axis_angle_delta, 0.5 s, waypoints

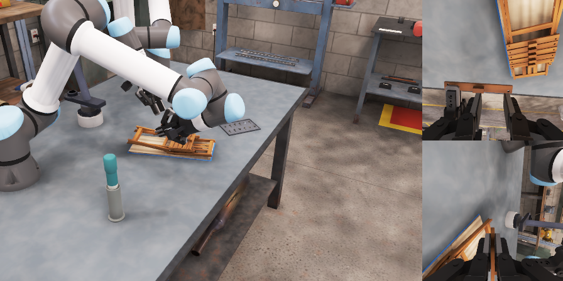R 461 -156 162, -86 -1 -51, -51 1 86, 4. L 401 -90 209, 46 1 -89, -8 100 -3, 28. Camera 1078 -1068 772, -38 78 -51, 89 45 3

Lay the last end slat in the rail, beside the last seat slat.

right position: 0.3 0.3 -1.1; rotation: 0.56 0.71 -0.42 0.6; gripper: 0.0
left position: 0.8 -1.4 -0.6; rotation: 0.25 -0.48 -0.84 3.6
